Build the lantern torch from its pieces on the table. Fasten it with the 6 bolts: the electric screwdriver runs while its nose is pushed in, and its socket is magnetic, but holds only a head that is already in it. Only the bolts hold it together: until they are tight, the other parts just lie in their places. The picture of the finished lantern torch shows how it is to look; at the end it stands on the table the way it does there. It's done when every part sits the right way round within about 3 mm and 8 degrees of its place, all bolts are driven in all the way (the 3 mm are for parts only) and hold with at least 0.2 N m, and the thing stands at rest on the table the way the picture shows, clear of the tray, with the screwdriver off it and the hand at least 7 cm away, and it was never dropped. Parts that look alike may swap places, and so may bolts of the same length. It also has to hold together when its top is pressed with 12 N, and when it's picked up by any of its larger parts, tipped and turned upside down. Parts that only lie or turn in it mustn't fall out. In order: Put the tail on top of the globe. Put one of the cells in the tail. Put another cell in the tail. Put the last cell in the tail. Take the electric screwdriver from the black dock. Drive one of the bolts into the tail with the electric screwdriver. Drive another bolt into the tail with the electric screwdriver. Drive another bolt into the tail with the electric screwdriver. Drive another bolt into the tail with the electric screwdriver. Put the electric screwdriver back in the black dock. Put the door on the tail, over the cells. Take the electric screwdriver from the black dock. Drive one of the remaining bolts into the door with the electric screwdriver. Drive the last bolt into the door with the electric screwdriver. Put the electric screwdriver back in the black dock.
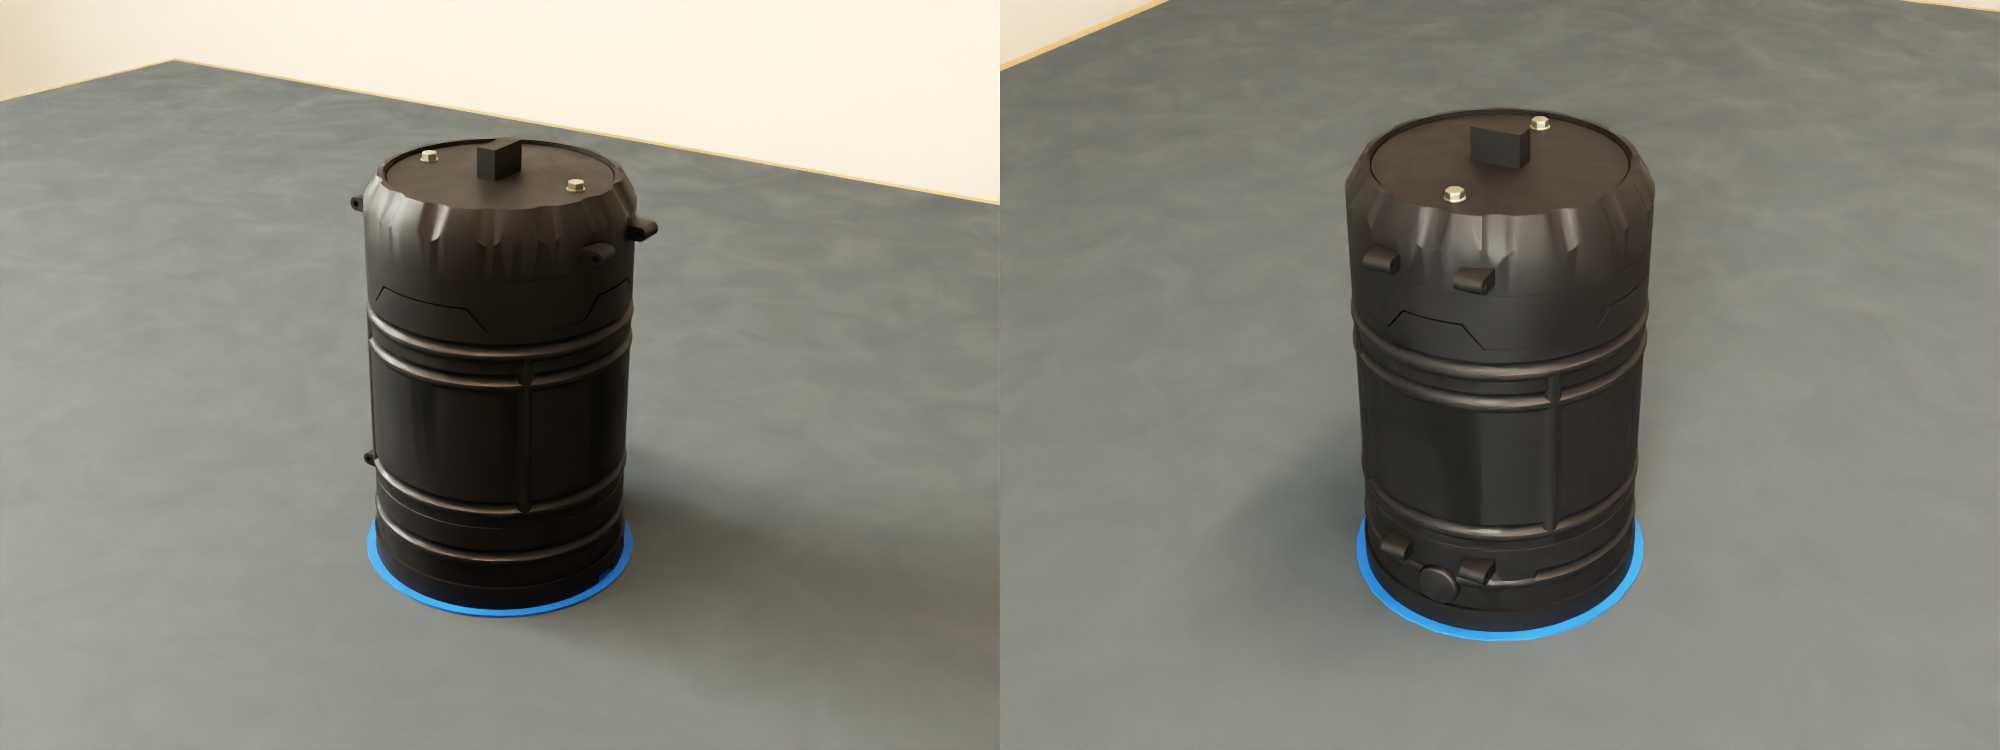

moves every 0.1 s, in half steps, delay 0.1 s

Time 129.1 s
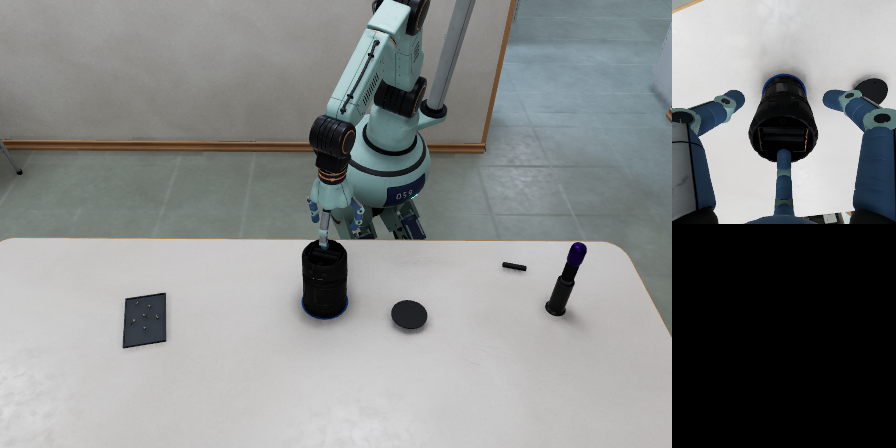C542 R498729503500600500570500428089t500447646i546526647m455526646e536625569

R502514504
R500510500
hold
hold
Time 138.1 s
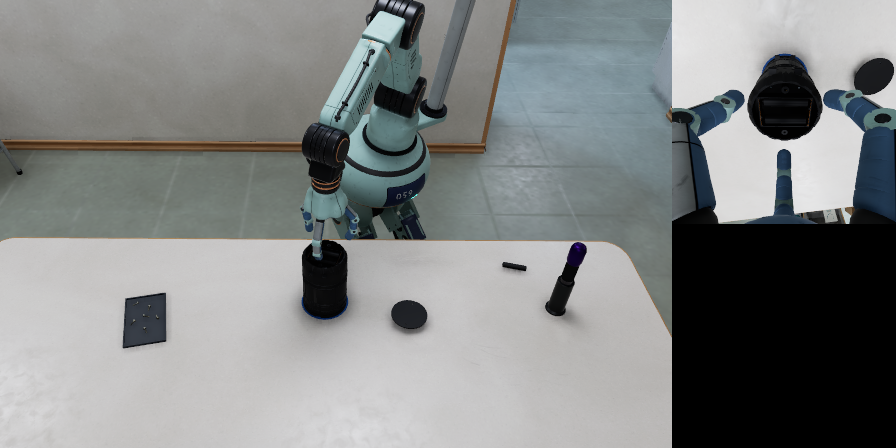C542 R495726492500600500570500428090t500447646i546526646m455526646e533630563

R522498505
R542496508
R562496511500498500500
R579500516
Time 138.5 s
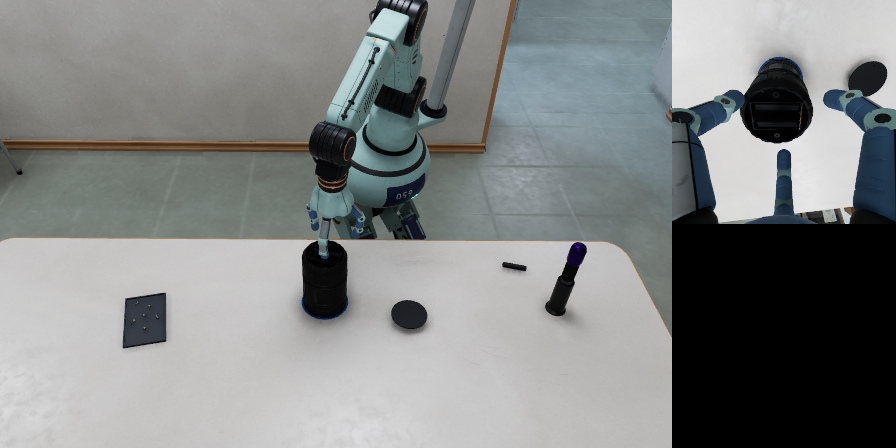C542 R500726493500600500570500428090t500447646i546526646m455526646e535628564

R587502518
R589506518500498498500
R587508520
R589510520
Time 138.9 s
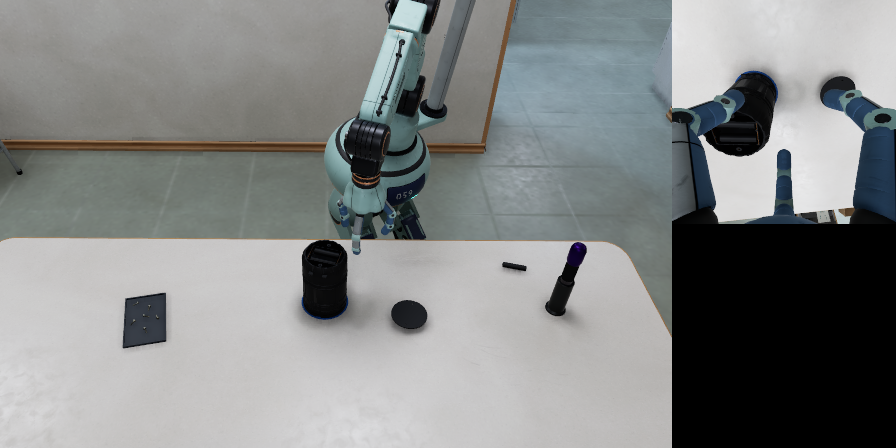C542 R518726497500600500571500429090t500447646i546526646m455526646e544624570

R591512520
R591514520500498500500
R593514521
R589514518500498498500
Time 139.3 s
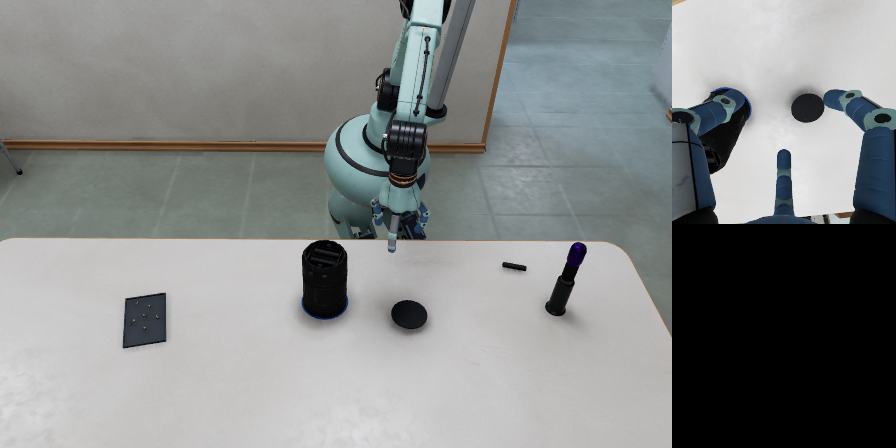C542 R538729501499600500571500430090t500447646i546526646m455526646e551621575

R587516518
R585518518
R585518518500498498500
R587518518
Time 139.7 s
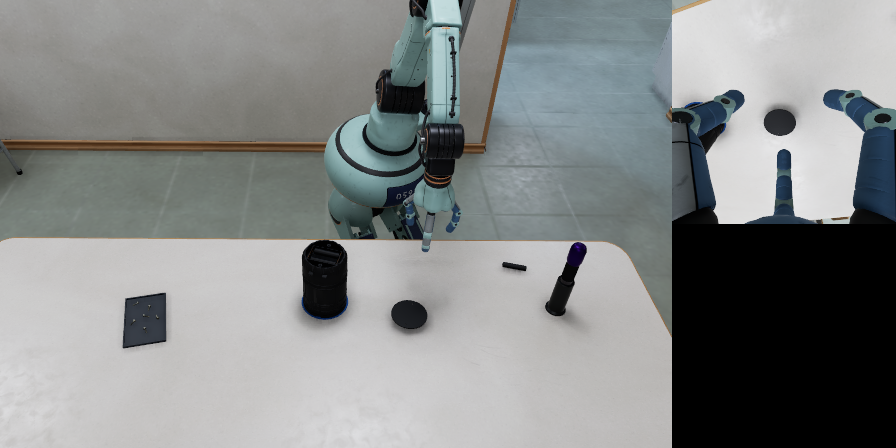C542 R558732505499600500572500430090t500447646i546526646m455526646e556621577

R593520519
R593520519500498498500
R589520518
R589524520
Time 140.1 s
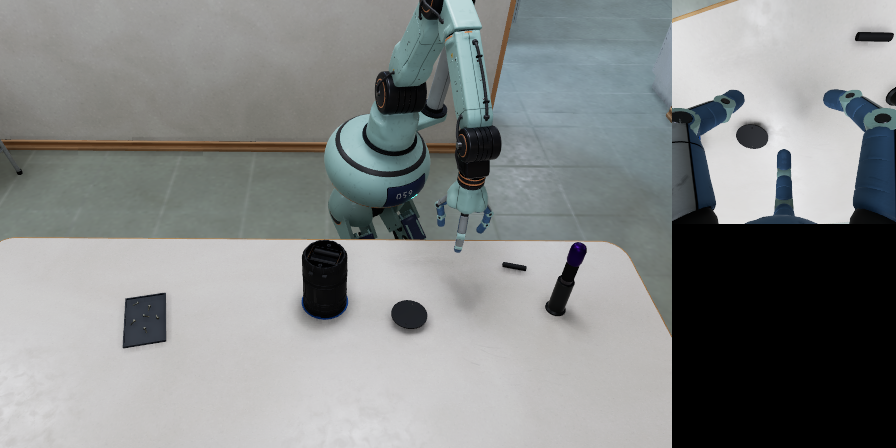C542 R577737509500600500573500431090t500447646i546526646m455526646e562621577

R587526518500498498500
R585528516
R579530516
R575532516500498498500
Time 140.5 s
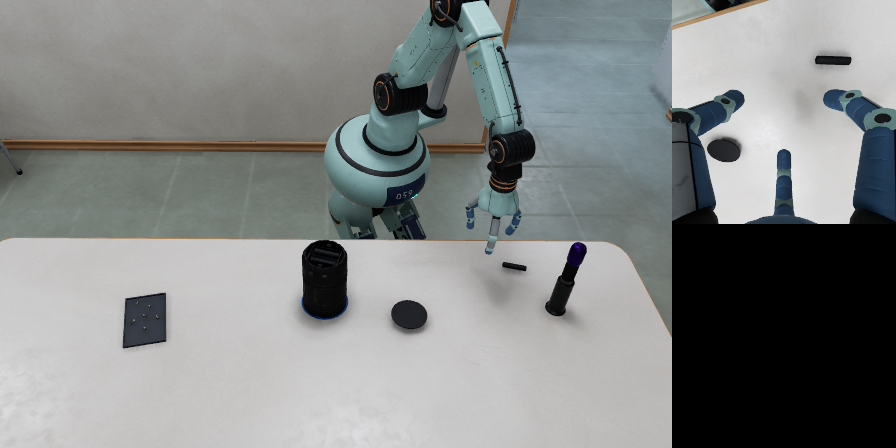C542 R597742513500600500573500432090t500447646i546526646m455526646e569624575

R573534514
R562532511500498500500
R550530508
R534526506500498498500
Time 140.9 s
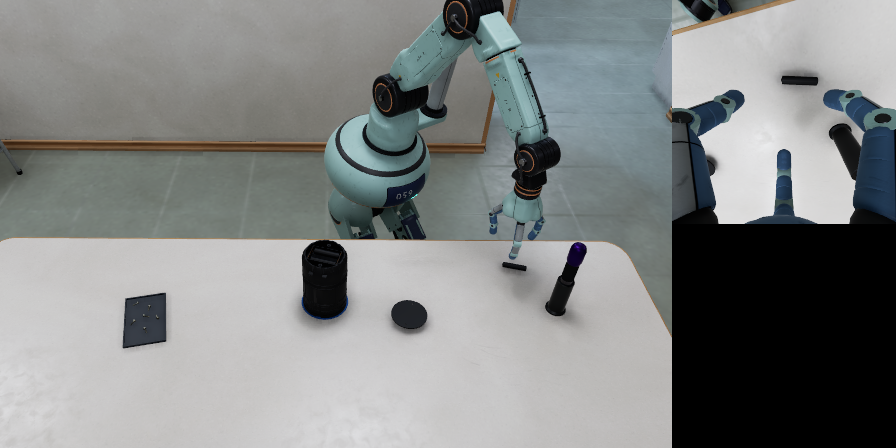C542 R611749516500600500574500433090t500447646i546526646m455526646e577629571

R522522503
R512518503
R506512502
hold
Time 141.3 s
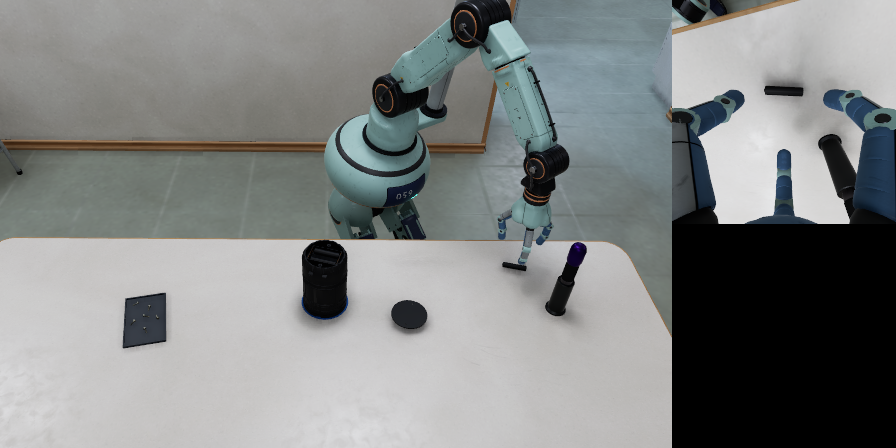C542 R618754517500600500575500434090t500447646i546526646m455526646e580632569

hold
R500500500
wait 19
R500502500t500502500i498499500m502499500
R502512502t500501500i499500500m500499500
R504526502500502500500m501499500
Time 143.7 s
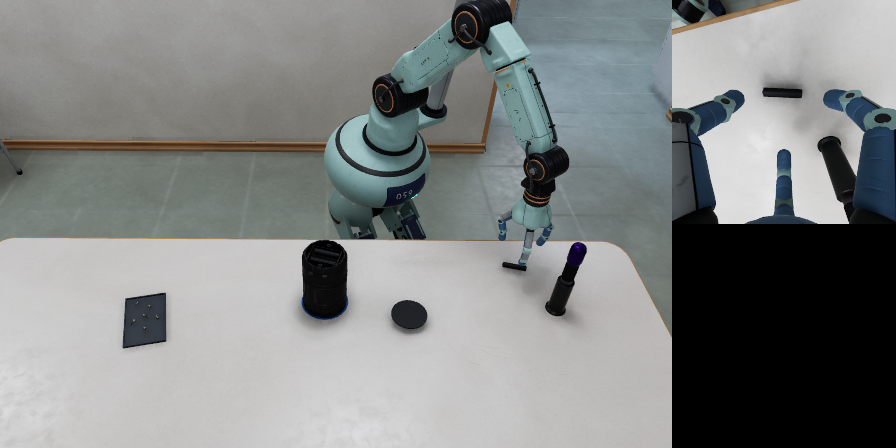C542 R618755518500600500575500434089t500447646i546526646m455526646e581633569

R510544504500506500500t500507500i491495500m509495500
R514556505500506500500t500515498i481489497m519489497
R512550505500506500500t500525495i470483492m530483492
R506534502t500498500i504502500m496502500
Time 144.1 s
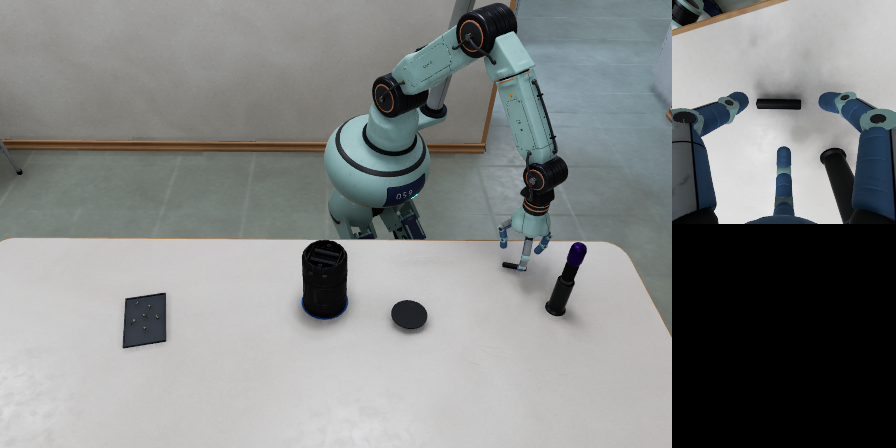C542 R619762518500600500573500432080t500451646i541524647m459524646e584637565

R502516502m487508503
Ri518510504
Rt500494501
hold
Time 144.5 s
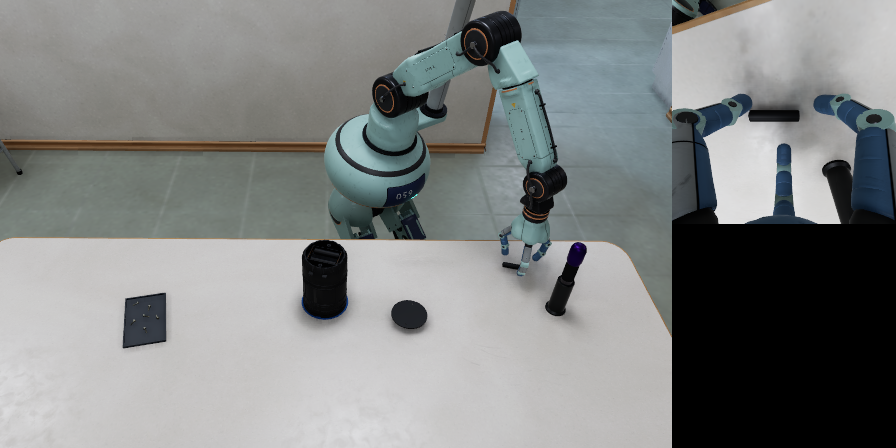C542 R621769519500600500572500430074t500454646i539522646m461522647e586640563

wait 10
Rt500504500i497498500m503498500
R498504502t500511493i490494490m510494490
R496510502t500512490i490494490m510494489
R494514502t500512488i489494487m511494487
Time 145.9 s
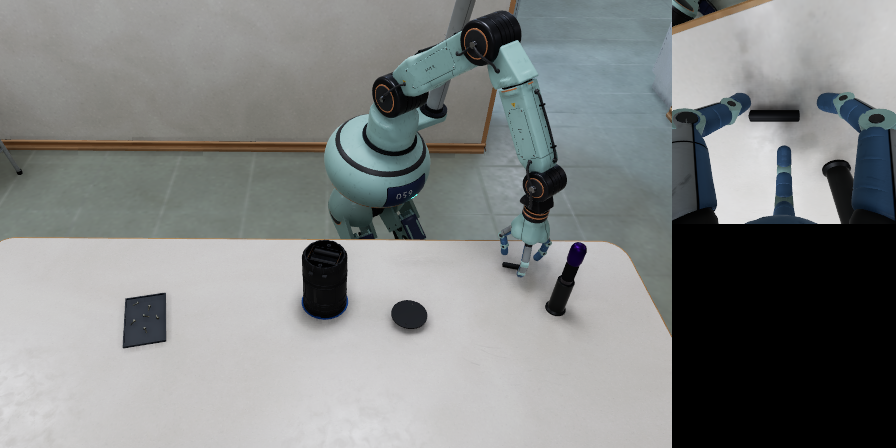C542 R621769519500600500572500430071t500456646i538522645m462522645e586640563

R492514504t500511492i491495493m509494493
R490516504t500508495i496498496m504498496
R492516504i497498499m503498499
R494518502t500502500i498499499m502499499
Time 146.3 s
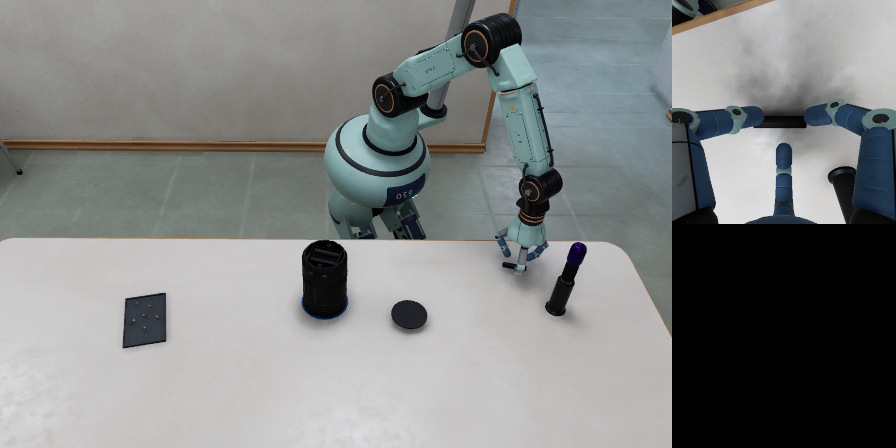C542 R619772519500600500572500430043t500471633i526515633m475515633e586641562

R498520500t500501503i489494495m511493495
R500516498t500509498i479488487m521488487
R500510500t500497501i500500501m500500501
R498506500t500499498m493504504
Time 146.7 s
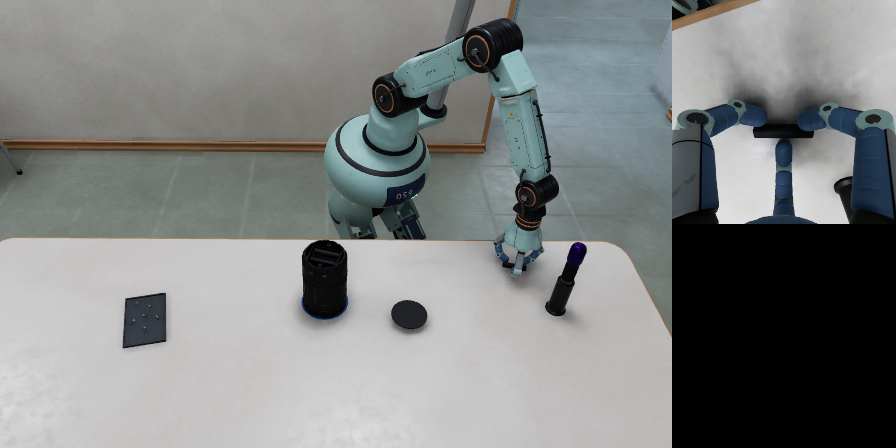C542 R618776519500600500572500430026t500474634i516510629m484509629e587643561

Ri511509507m490506506
R500502500i506504503m495503502
Ri502501501
hold
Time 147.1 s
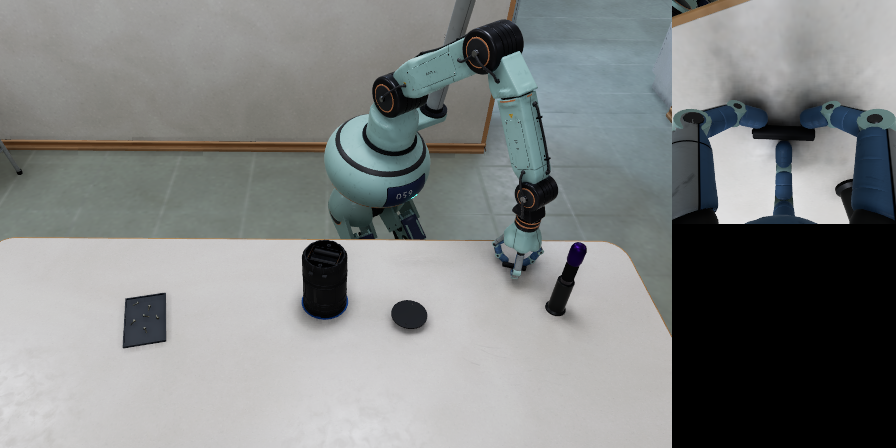C542 R618777519500600500572500430037t500474632i523513633m477513633e587643560

hold
Rt500512500i491495500m509495500
Rt500513500i490494500m510494500
Ri489494500m511494500
Rt500499500i498499499m502499499
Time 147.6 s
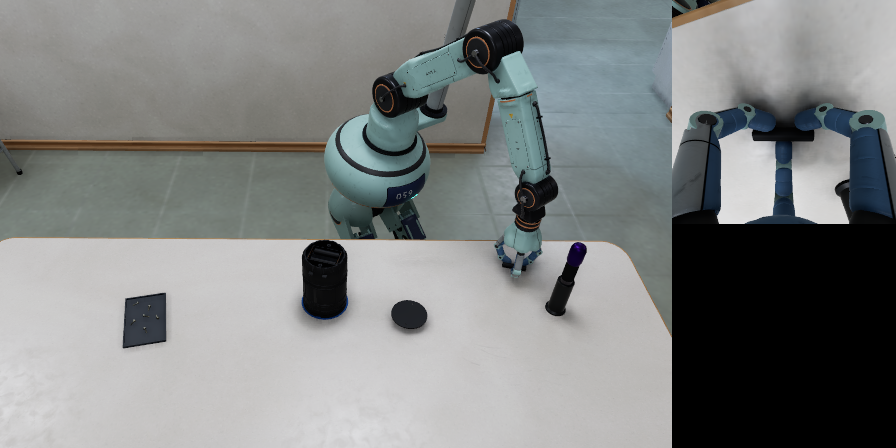C542 R618776520500600500572500430020t500484633i516509633m484509633e587643560

Rt500498498i499500497m503499497
hold
Rt500503499i497499499m505497498
Rm504497499
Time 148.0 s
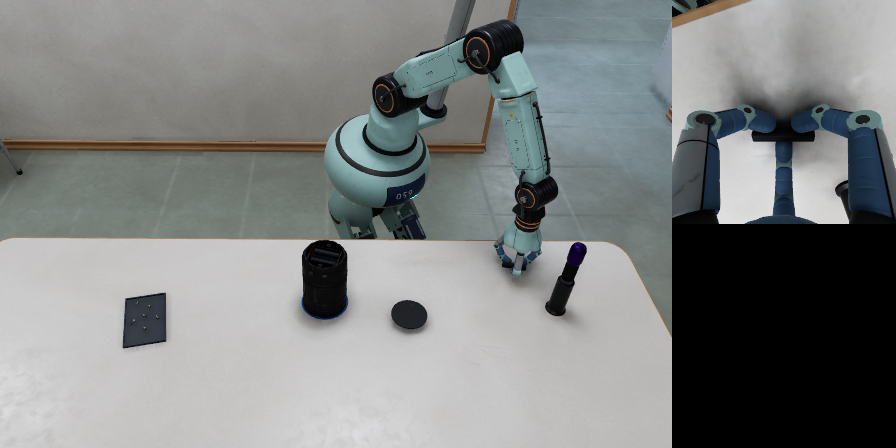C542 R618777520500600500572500430019t500482631i515508631m484509632e587643560

hold
Rm504497498
Ri497500499
hold
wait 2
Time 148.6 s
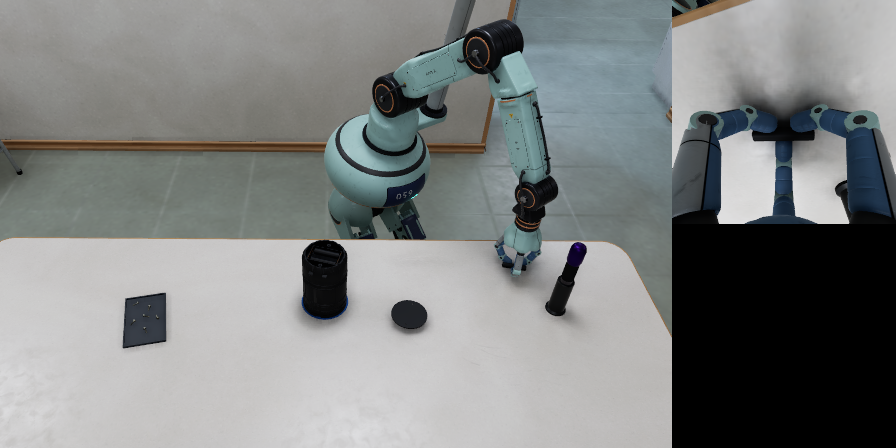C542 R618777520500600500572500430017t500484632i514507632m485509633e587643560

Rm504496497
hold
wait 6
R500498500
R500492500i498501499
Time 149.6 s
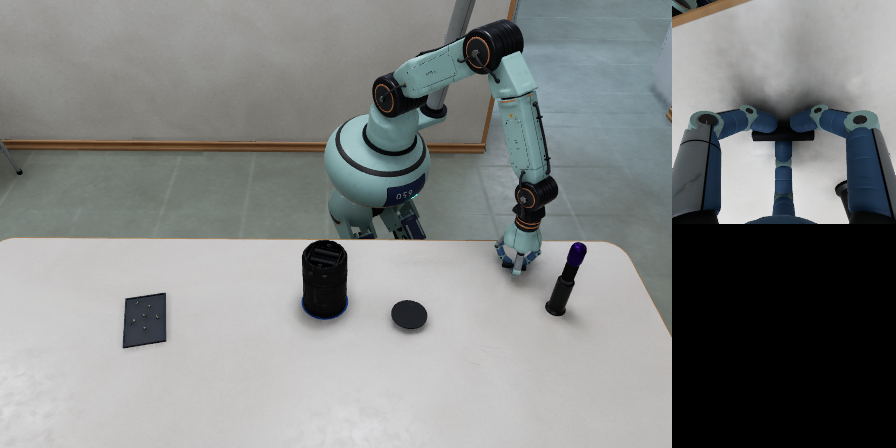C542 R618777520500600500572500430017t500484632i514507632m484508633e587643560

R500482500
R500472500
R500470500
R500474500
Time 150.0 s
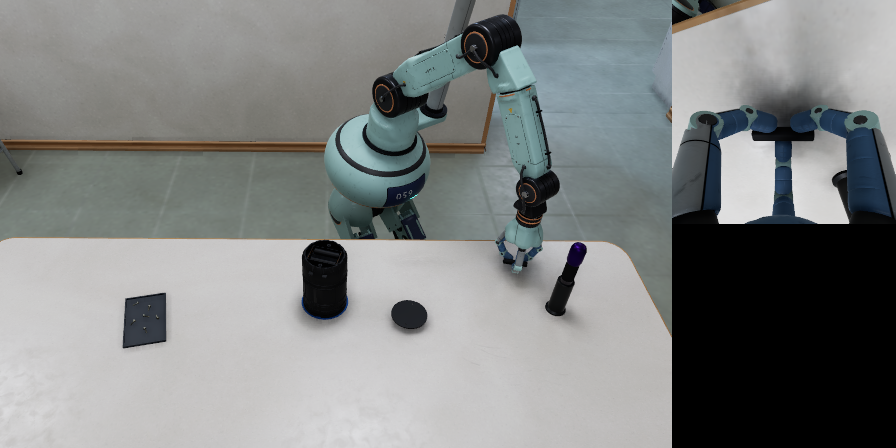C542 R618773520500600500572500430017t500484632i514508632m484508633e586641562

R500484500
R500492500
hold
hold
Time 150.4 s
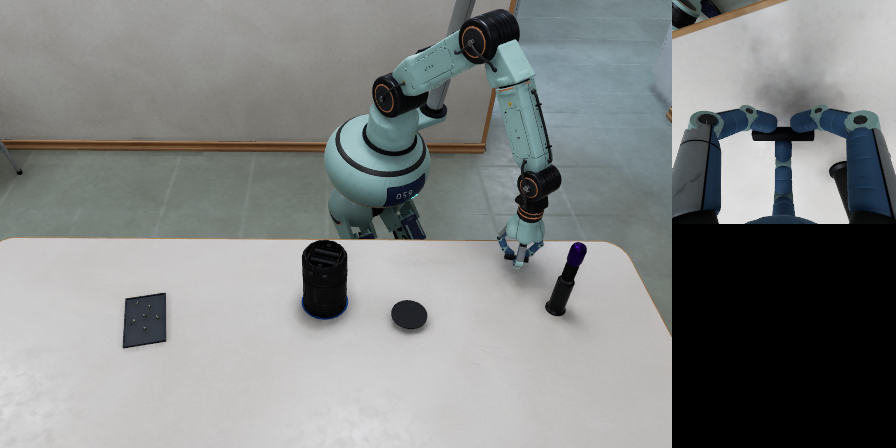C542 R618769520500600500572500430017t500484632i514508632m484508633e585639564

Ri498501500
hold
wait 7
R500498500
R492494500500502500500
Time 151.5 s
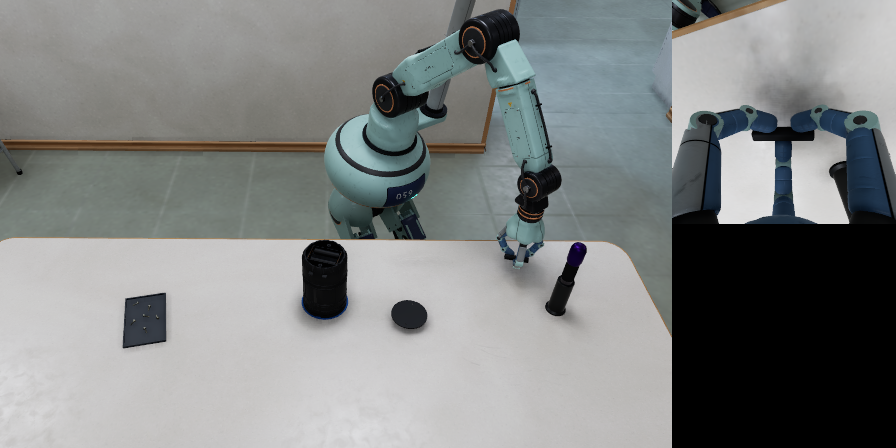C542 R618769520500600500572500430018t500484632i514508633m484508633e585639564

R482490497500504500500
R470480495500512500500
R458470490500520500500
R445466487500534500500
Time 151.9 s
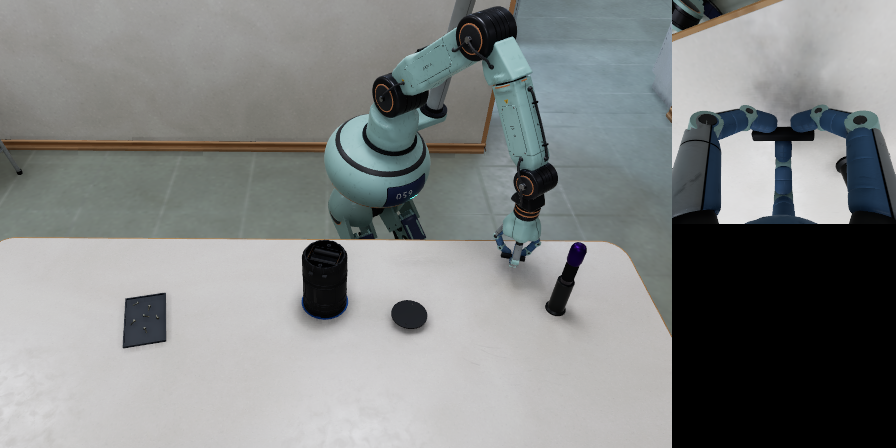C542 R615767519500600500570500428018t500484632i514508633m484508633e582637565

R435466487500546500500
R431466487502556502500
R431464487502560502500
R427464484500560500500
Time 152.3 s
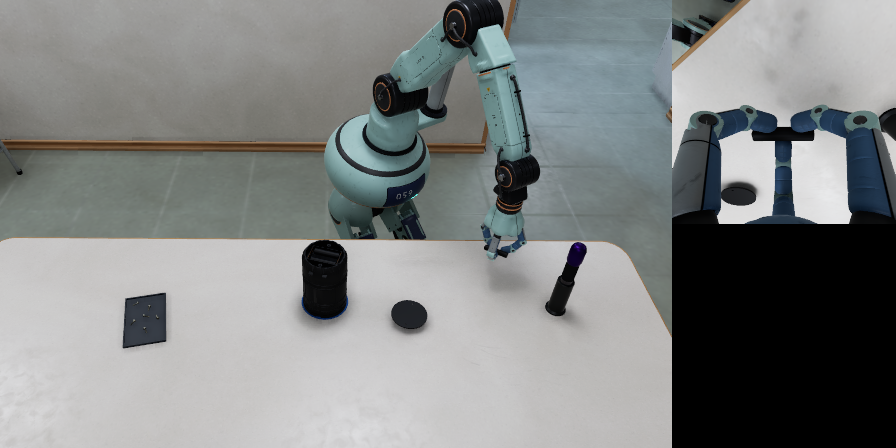C542 R601759516500600500542500409018t500484632i514508633m484508633e575631567

R427466484500558500500
R423466482500558502500i499500499
R421468482500554502500
R423468482500552502500
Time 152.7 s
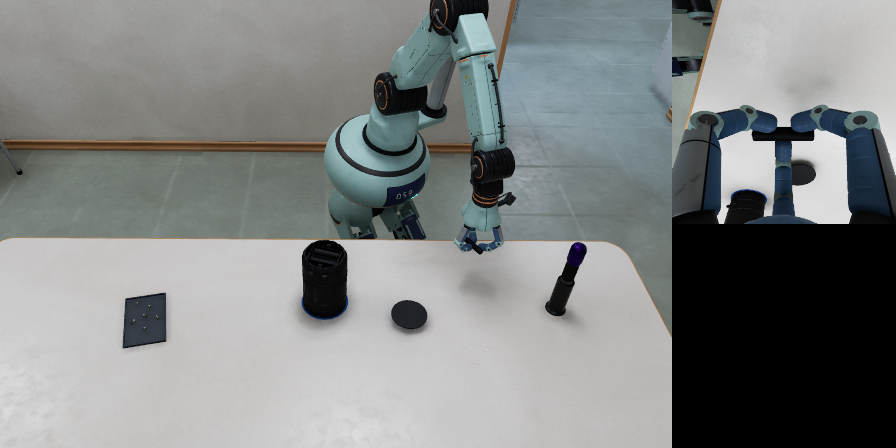C542 R587752513501600500503500400018t500484632i514508633m484508633e566626571

R423466482500552500500
R425466484500550500500i498501500
R427466484500550502500
R429468485502550502500
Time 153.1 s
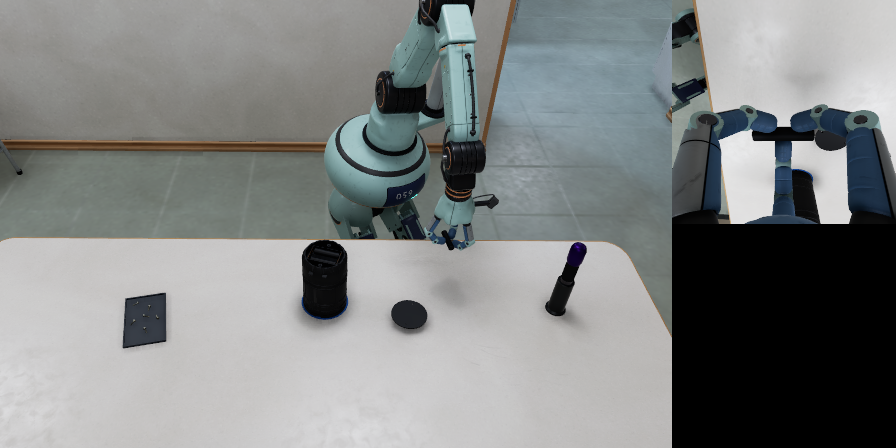C542 R568744509501600500459500409018t500484632i515507632m484508633e560623573

R429468485502548502500
R427468486500548502500
R426470488500548502500
R427472486500550500500
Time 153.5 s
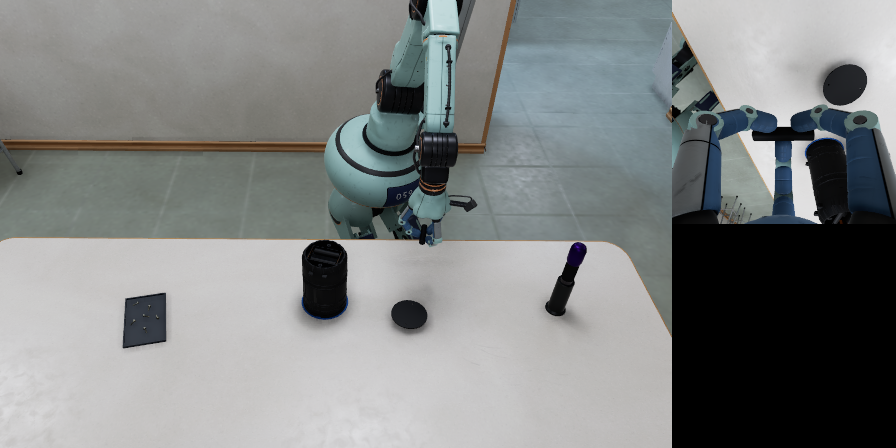C542 R554738506501600500432501427018t500484632i515508633m484508633e555622575

R425472482500550500500
R425474482500550502500
R425474484500552502500
R423476484500554502500
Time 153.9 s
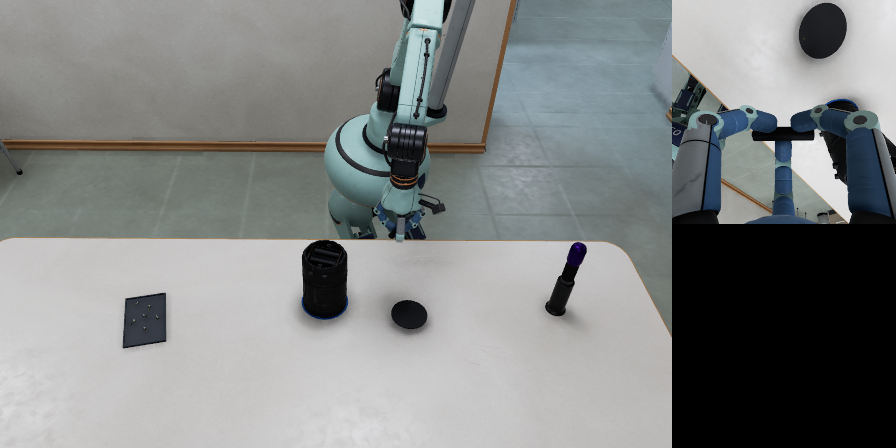C542 R535731502501600500408501462018t500484632i515508633m484508633e550621574

R423478484500556502500
R425478484500558502500
R425476486500562500500
R430476489500562500500
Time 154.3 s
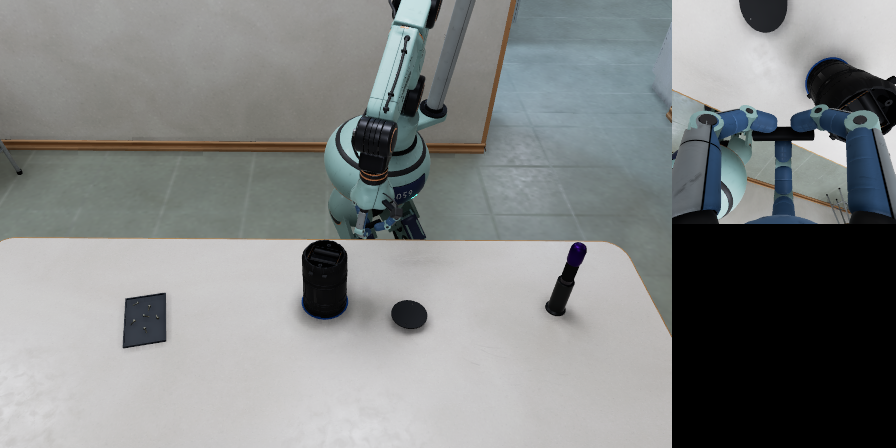C542 R520726499501600500400501498018t500484632i515508633m484508633e544623572

R434480489500562502500
R443484487500560502500
R449488487500556500500
R456492492500546500500
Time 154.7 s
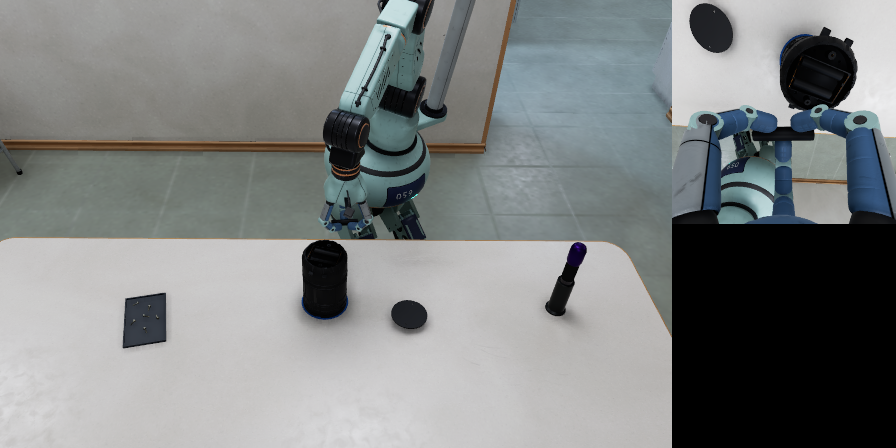C542 R504721496500600499413501549018t500484632i515508633m484508633e538625569

R466496494500534502500
R480498497500522502500
R490500498500512500500
hold
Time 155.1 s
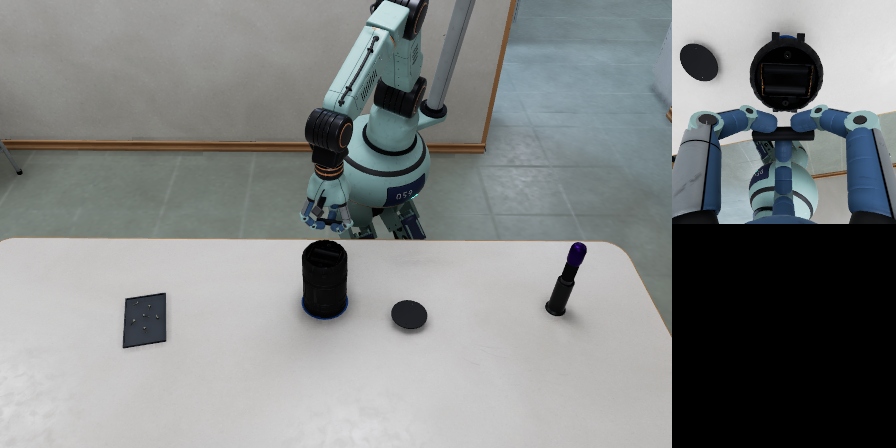C542 R497720495500600500429500571018t500484632i515508633m484508633e535627567

R498502498
hold
R500500500
hold
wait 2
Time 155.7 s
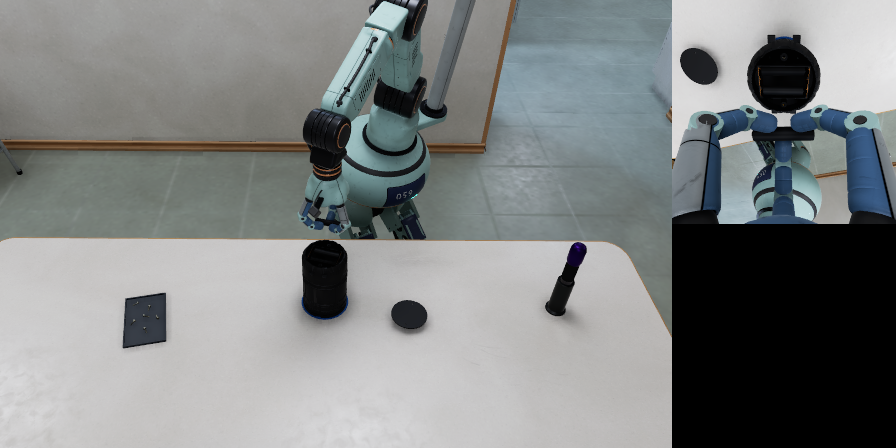C542 R496720494500600500431501572018t500484632i515508633m484508633e534627567

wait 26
R500506496
R498514492500502500500
R495526484
R493536476500502500500
R493542476
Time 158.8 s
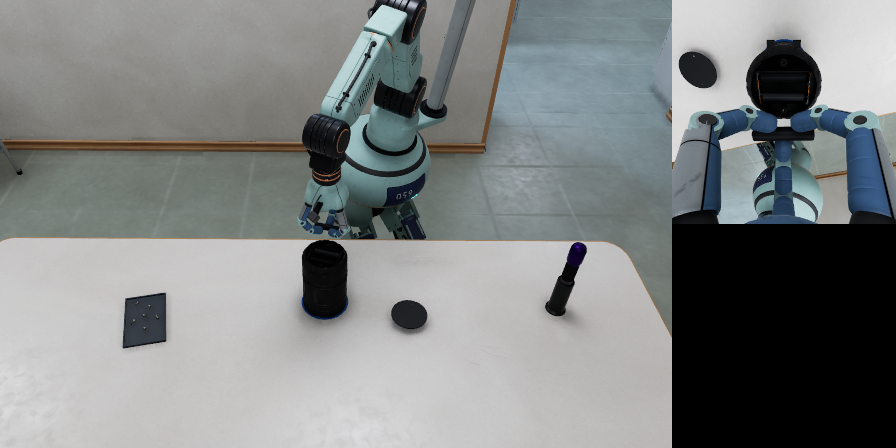C542 R496722493500600500431501573018t500484632i515508633m484508633e533629564

R493542482500502502500
R496538490
R498532494
R500522498
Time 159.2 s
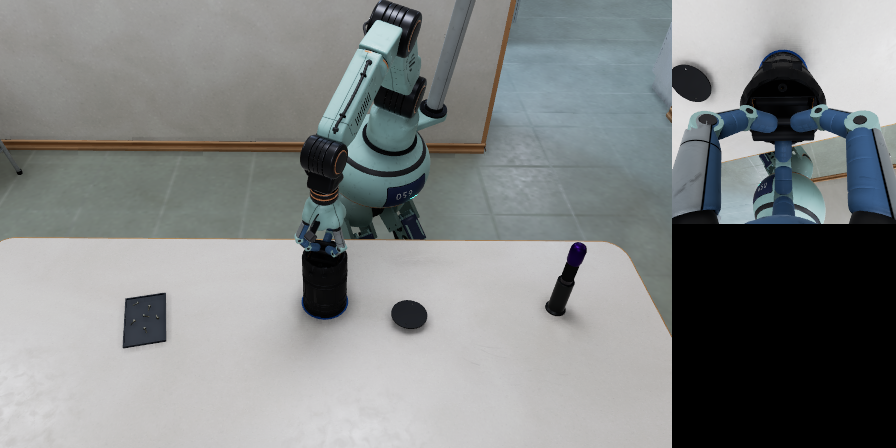C542 R494731489500600500432500574018t500484632i515508633m484508633e531633559

R500514500
hold
hold
R500500500
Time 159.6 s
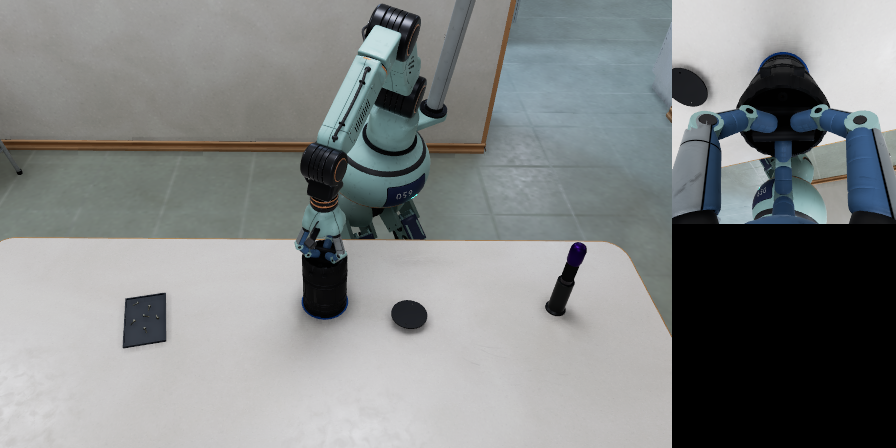C542 R494735488500600500432500574018t500484632i515508633m484508633e531635557

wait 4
R500504500
R500508498
R500508498
R500508500
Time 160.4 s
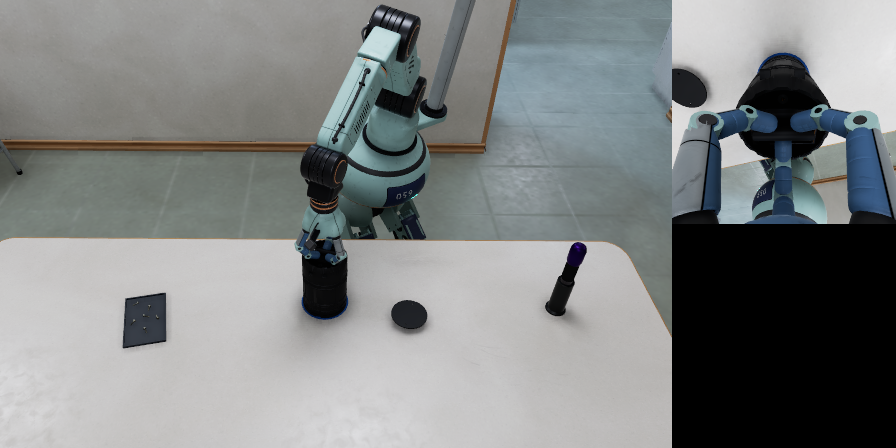C542 R494736488500600500432500574018t500484632i515508633m484508633e530635557

R500506500
R500500500i496498498m504499498
Rt500501499
Rm504499499
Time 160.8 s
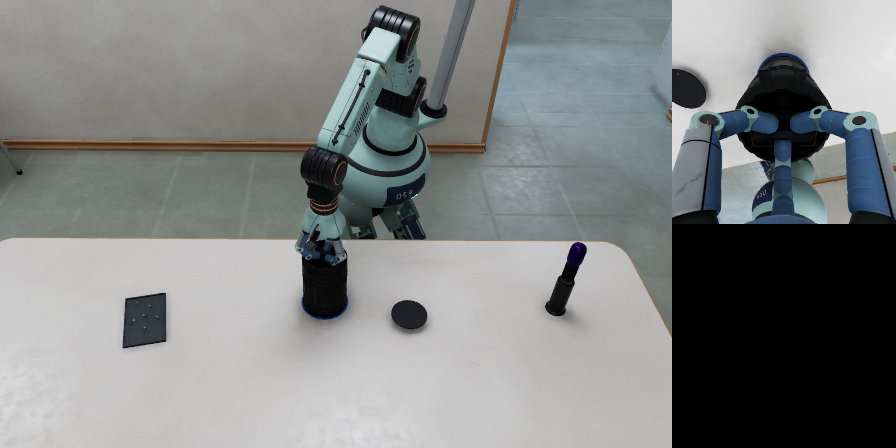C542 R494737488500600500432500574015t500485632i513508632m486507631e530635557

hold
Rt500501500
hold
hold
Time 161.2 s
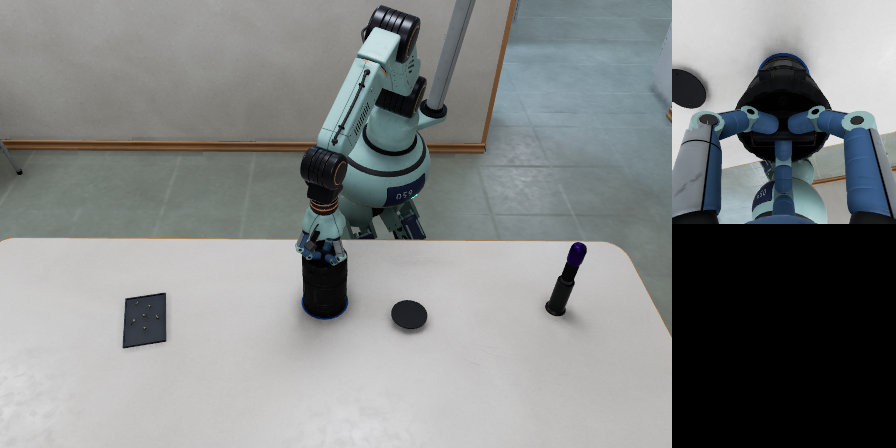C542 R494737488500600500432500574013t500485631i512506631m487507632e530635557

hold
hold
Ri499500500m502500499
Rt500496501i504503501m497502500
R500498498t500494501i506504501m495503501
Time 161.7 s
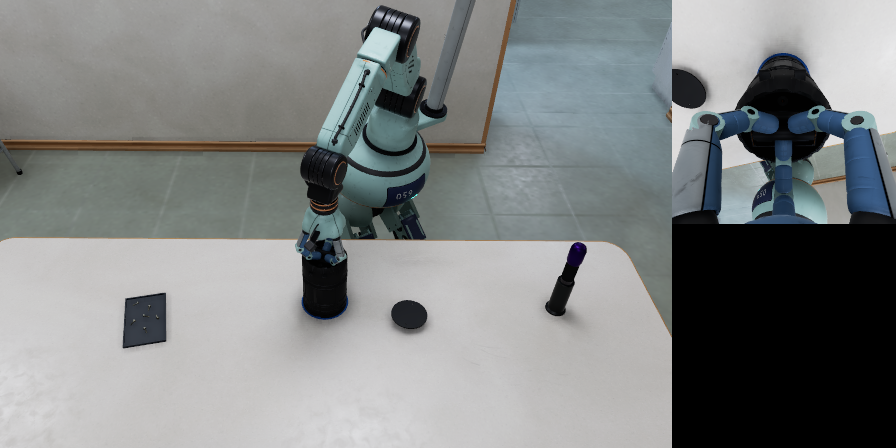C542 R494737488500600500432500574013t500485632i512506632m487507632e530635557

R500496500t500490501i508506501m492505501
R500490500t500490500i509506500m492505500
R500478502t500494500i506504500m494504500
R500464502t500490503i514508507m487508507
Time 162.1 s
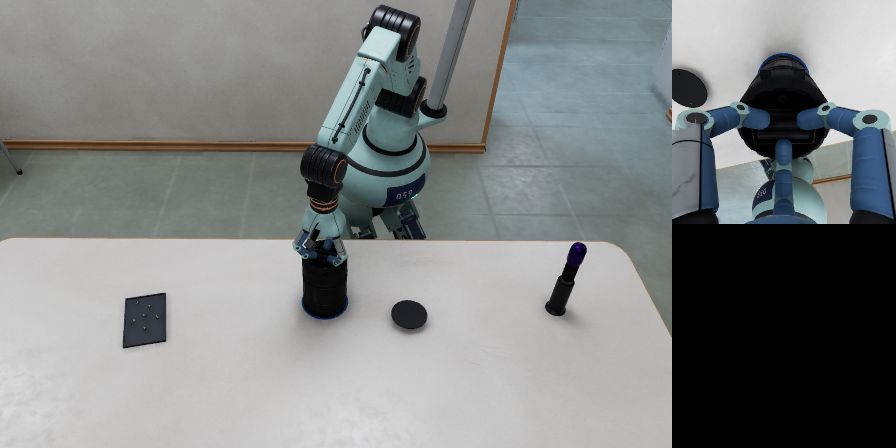C542 R494735488500600500432500574033t500475633i521512632m479512633e530635557

R500456500t500496501i505503500m495503500
R498462500t500492505i513508512m487508512
R498474500t500487511i511506510m489506510
R500488500t500488511
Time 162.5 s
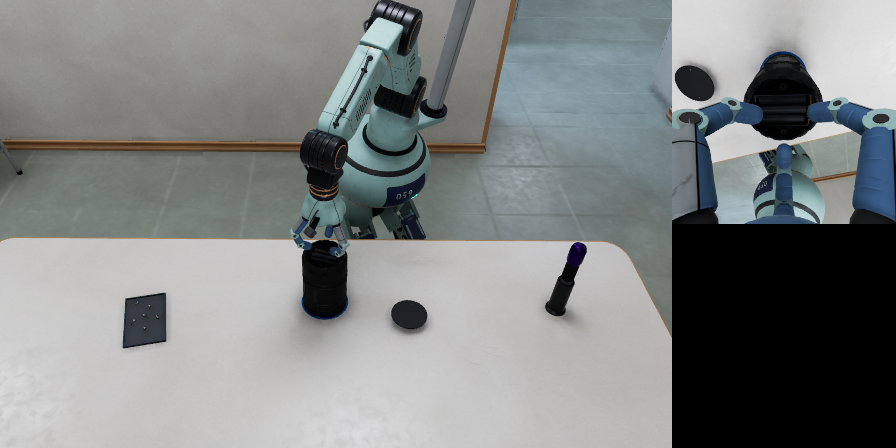C542 R494728488500600500432500574050t500468635i529517637m471517637e531632560

hold
R500500500
hold
Rt500498500
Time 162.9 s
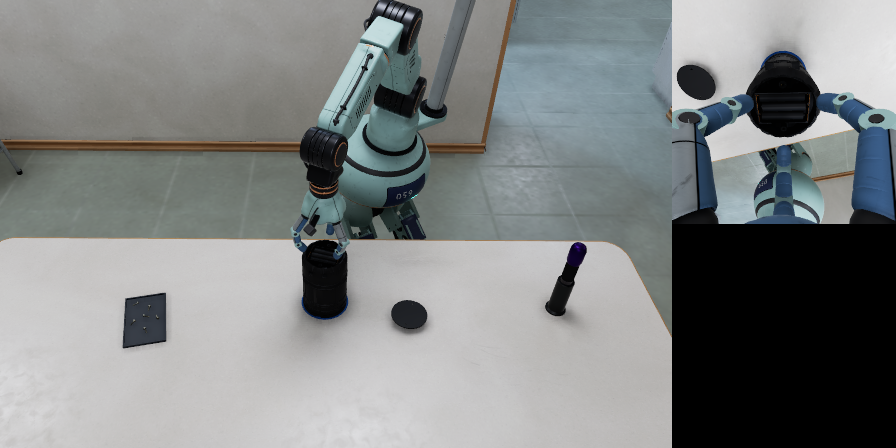C542 R494726488500600500432500574074t500457646i540523646m461523647e532632560

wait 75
Rt500496501i502502501m497502501
Rt500486503i511507503m489507503
Rt500474502i522513502m478513502
Rt500470499i527515499m473516499
Rt500478498i522512497m478512497
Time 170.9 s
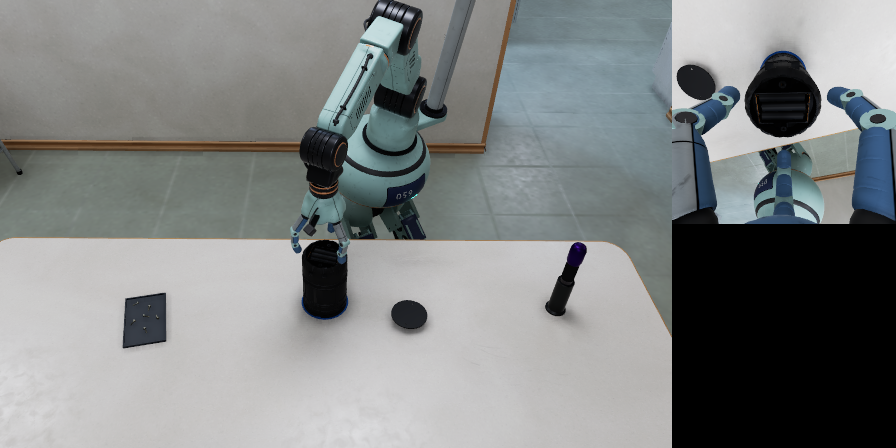C542 R494726488500600500432500574099t500442649i549529649m451529649e531632560

Rt500487498
Rt500494499i505503499
hold
hold
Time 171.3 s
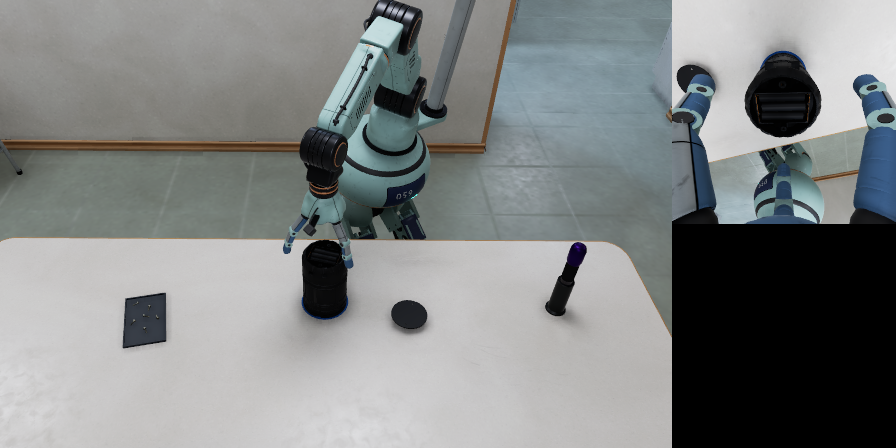C542 R494726488500600500432500574142t500418647i571541646m429540647e531632560

Rt500501500
Rt500501500
R504500500t500503501i496498501m504498501
R512498501t500513504i483490505m517490505
R526494499t500523505i469482506m531483506
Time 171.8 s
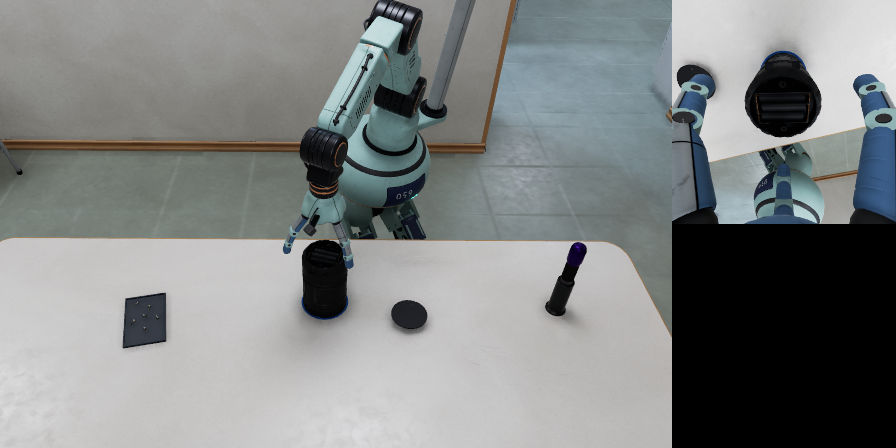C542 R494726488500600500432500574142t500419647i571541647m430540647e532632560

R544490498500496500500t500536504i454474501m546474501
R562488497500490498500t500527501i465480498m535480498
R578488498500486498500t500526496i468481491m532481491
R586488500500484500500t500486495i522513496m478513496
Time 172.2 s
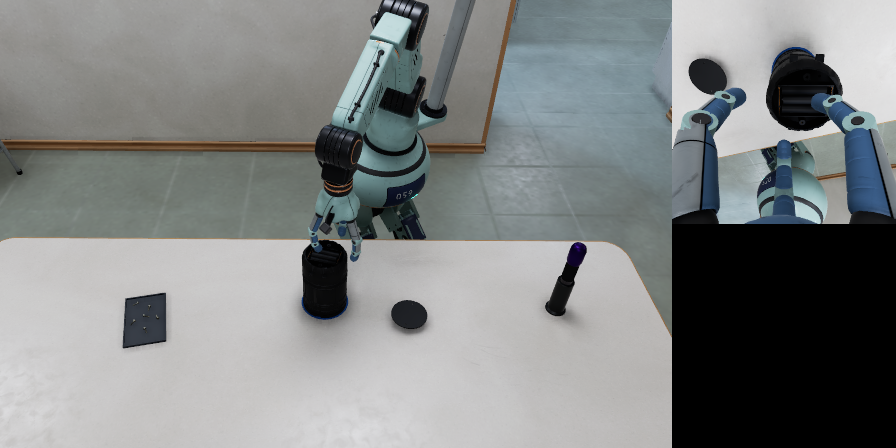C542 R503724488500600500430500571061t500452652i529517651m471517651e536630562

R592488498500482500500t500474496i536521498m464521498
R590488496500482500500t500486497i526515499m474515499
R590488496502482498500t500492498i516509498m484509498
R590488496502484498500t500502499i502501498m498501498
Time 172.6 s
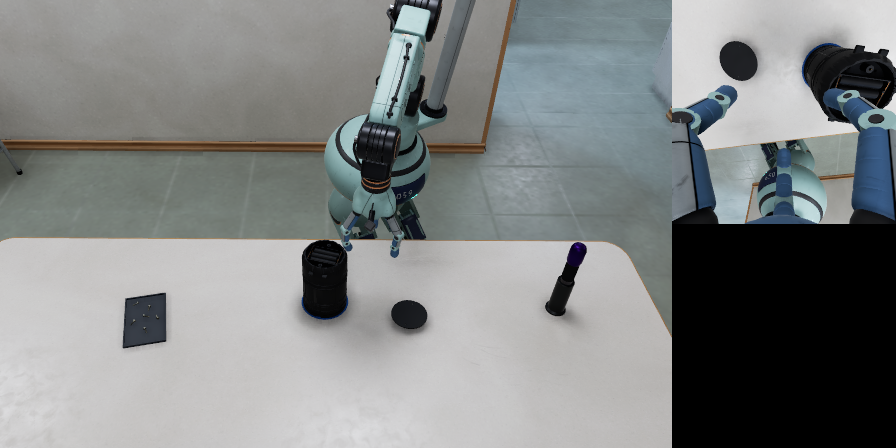C542 R520722487500600500422500563096t500439648i546527649m454527649e544627566

R594486497500484498500
R594488499500484498500t500506500i498498500m503498500
R594492499500484500500t500515500i487492500m514492500
R592492498500484500500t500523498i475485498m526485498
